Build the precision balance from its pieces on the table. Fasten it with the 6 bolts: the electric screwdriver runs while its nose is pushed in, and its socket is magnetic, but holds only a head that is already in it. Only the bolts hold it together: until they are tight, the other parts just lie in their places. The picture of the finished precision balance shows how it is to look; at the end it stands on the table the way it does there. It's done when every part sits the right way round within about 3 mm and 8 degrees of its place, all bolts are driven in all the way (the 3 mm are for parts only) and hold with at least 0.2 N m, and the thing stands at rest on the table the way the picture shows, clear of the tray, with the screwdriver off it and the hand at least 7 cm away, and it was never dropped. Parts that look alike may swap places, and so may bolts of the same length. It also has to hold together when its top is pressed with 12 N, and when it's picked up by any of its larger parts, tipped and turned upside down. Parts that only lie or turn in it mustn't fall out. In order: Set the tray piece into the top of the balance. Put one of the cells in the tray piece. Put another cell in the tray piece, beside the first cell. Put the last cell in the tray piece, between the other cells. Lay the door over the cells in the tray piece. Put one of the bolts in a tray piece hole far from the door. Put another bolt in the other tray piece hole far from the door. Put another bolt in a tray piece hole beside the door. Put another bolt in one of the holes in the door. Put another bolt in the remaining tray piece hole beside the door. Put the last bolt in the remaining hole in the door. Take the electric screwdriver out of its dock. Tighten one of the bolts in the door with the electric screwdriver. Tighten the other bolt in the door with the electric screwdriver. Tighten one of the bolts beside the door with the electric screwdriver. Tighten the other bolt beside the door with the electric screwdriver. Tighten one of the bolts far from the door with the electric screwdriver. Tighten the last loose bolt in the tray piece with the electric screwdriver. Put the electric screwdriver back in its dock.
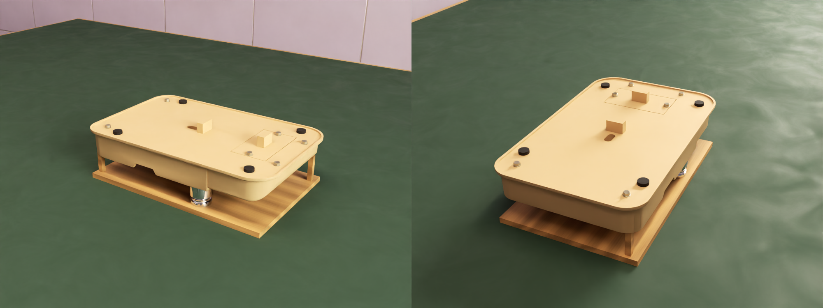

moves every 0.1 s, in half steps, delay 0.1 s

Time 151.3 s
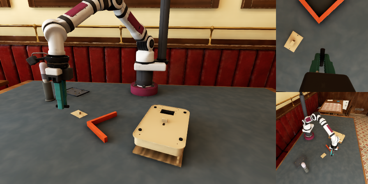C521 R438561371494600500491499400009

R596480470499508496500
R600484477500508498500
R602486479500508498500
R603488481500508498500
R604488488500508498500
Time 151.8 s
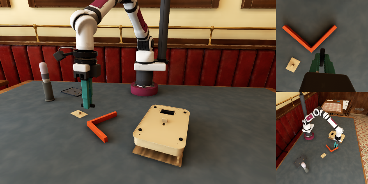C521 R464556365494600500484499401009

R607488494500508498500
R606492500501510496500
R605498506501510496500
R606502512500508498500
R609502517500508498500
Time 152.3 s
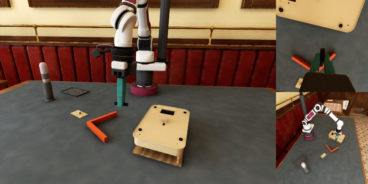C521 R493554365494600500476499403009

R610502523502510498500
R606504529502510498500
R601506536500508498500
R592508540500508498500
R579520542502508498500
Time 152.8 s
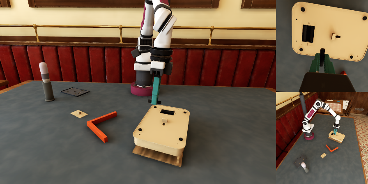C521 R520555373494600501468499405009

R562532539502508498500
R538534526
R516526511
R506514503500500500500
hold
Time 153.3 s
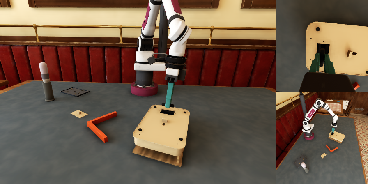C521 R529562379494600502464500407009

hold
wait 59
R500502500
R500510498
R498516498
R498518498
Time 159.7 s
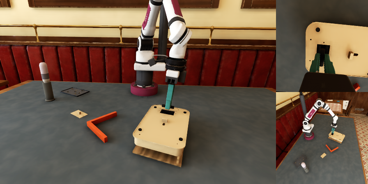C521 R529564379494600502464500407009

R498518498
R500514498
R500510498
hold
R500502500500500500514
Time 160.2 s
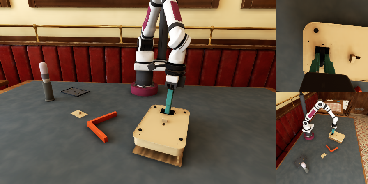C521 R529567378494600502464500407009

R500500500500500500504
hold
hold
hold
hold
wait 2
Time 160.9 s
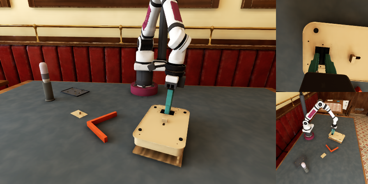C521 R529568378494600502464500407013

hold
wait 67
R500496500498500498500
R500494498497500493500
R498492498497500493500
R498492500497500493500
